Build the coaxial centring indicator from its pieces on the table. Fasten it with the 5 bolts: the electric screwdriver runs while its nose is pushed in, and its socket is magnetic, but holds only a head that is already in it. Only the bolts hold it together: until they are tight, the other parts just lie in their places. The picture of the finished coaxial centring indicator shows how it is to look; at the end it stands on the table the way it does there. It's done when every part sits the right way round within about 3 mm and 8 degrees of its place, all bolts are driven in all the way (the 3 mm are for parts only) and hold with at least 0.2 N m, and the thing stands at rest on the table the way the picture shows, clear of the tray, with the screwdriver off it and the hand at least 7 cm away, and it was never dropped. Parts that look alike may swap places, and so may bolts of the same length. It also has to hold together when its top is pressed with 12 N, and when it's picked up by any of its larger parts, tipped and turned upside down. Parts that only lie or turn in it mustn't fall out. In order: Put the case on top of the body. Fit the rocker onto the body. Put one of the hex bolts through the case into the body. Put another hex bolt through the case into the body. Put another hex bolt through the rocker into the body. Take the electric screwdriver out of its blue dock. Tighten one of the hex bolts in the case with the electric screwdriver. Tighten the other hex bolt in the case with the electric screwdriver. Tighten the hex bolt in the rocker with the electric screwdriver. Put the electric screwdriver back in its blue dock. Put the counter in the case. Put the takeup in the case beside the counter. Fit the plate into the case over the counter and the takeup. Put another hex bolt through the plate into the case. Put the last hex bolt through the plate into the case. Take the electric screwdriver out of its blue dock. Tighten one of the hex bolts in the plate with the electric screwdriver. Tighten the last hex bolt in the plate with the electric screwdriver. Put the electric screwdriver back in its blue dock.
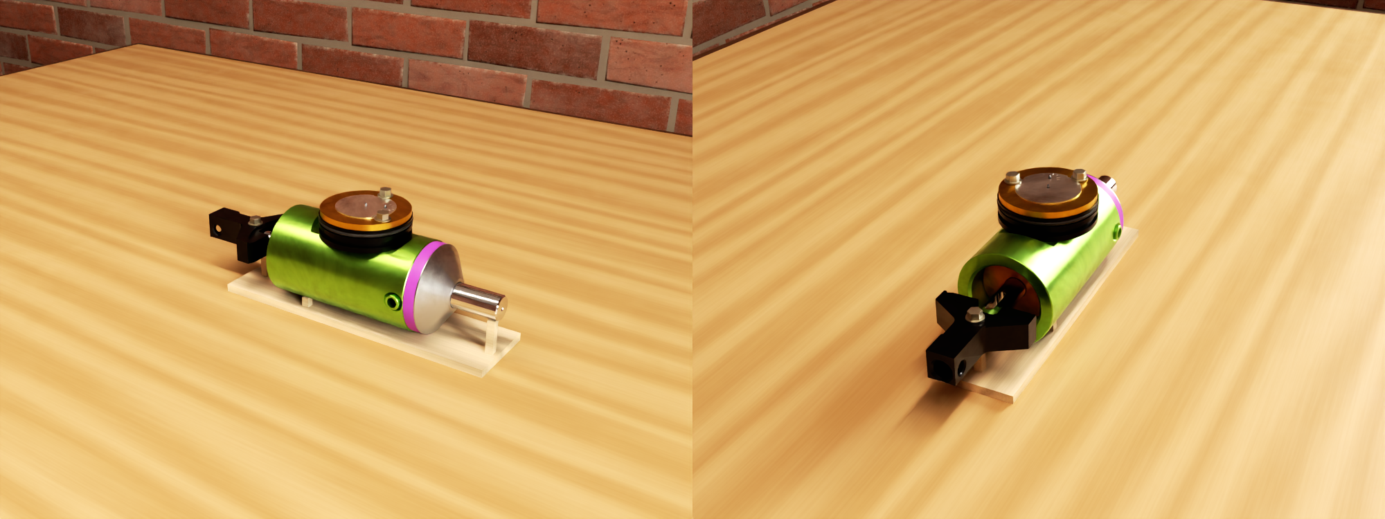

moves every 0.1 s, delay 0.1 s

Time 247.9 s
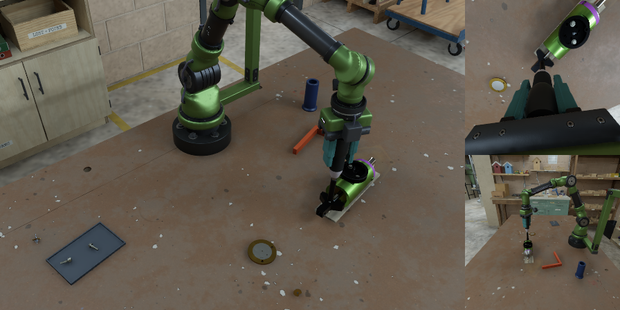C541 R557673445501600499597500522038e501594494

R500504501
hold
R500504501
hold
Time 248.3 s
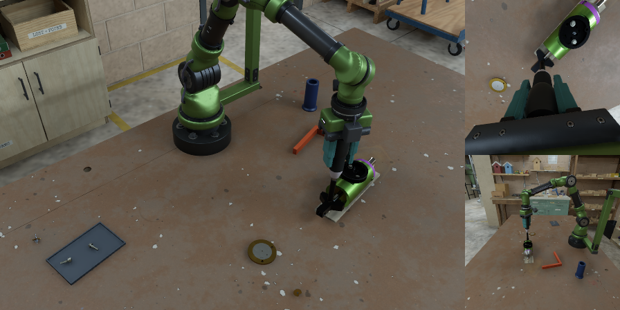C541 R557673445500600499597500522038e501594494

R499504501
R499504501
hold
R499504501
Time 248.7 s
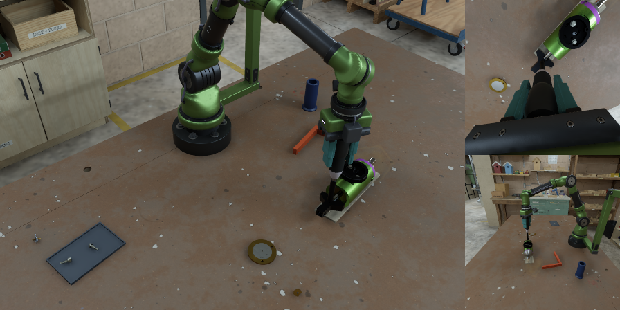C541 R557674445500600499597500522038e501594494

hold
R499504501
hold
R499505501
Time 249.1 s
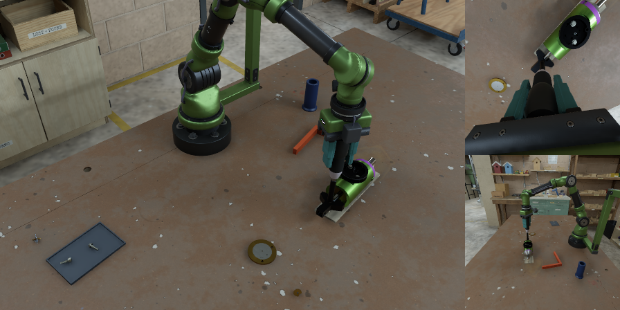C541 R557674445501600499597500522038e500594494

hold
hold
hold
R500505501
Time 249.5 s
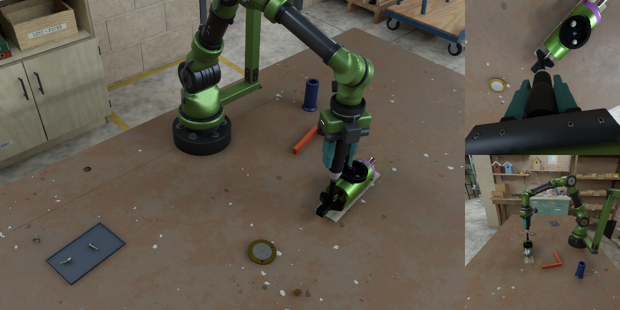C541 R557674445501600499597500522038e500594494

hold
hold
R499504500
hold
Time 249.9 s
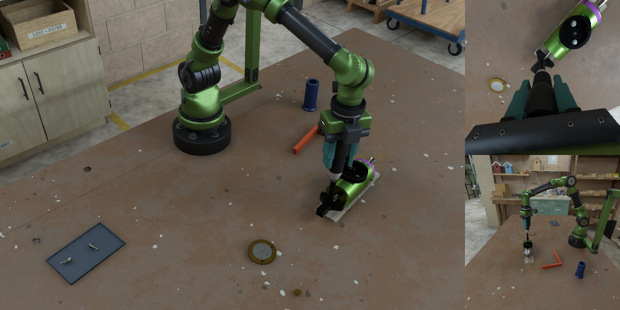C541 R557675445500600499597500522038e501594494

R499504501
R500504501
hold
hold
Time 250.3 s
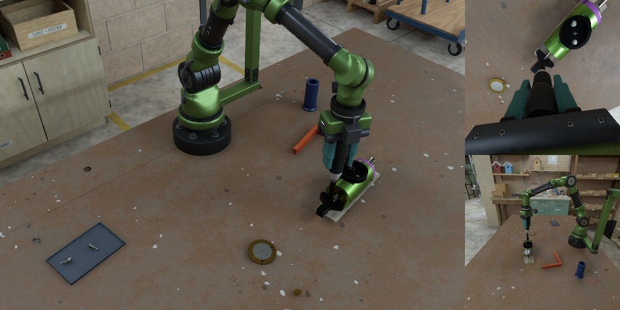C541 R557675445500600499597500523038e501594494

R500505501
hold
R499505501
R499505501
hold
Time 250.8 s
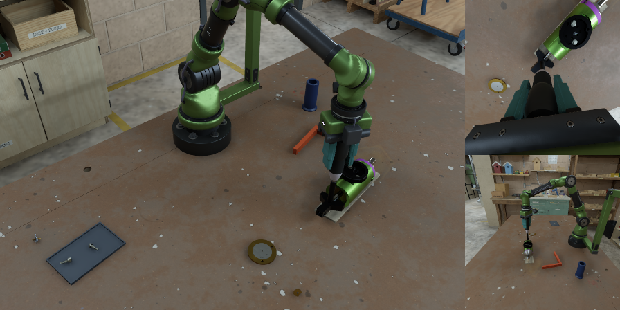C541 R557675445500600499597500522038e501594494

hold
R499505501
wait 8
R500501500500498500500
R500497500500496500500
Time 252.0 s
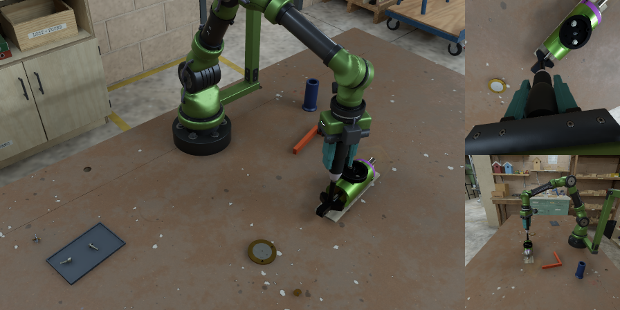C541 R557675445501600499597500523038e501594494

R500495500500496500500
R500494500
R500493500
hold
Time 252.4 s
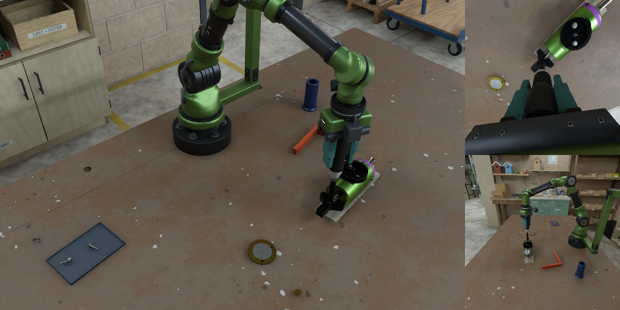C541 R557673445501600499596500527038e500594495

R500497499
R500498499
hold
hold
hold
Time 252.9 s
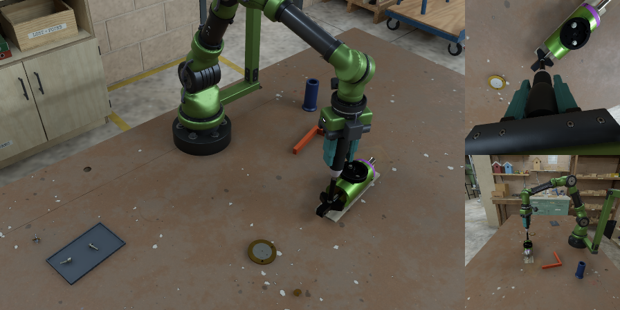C541 R557672445501600499596500527038e500594495

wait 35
R500495500
R500488500
R502482508500498500500
R506481523500493500500
